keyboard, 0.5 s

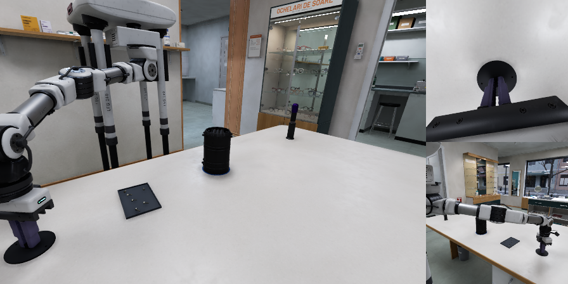R -390 359 337, 0 100 0, -100 0 5, 7. Base. Camera 377, 1 34 94, 100 -3 0

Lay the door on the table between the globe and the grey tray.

> a2 r59 x2
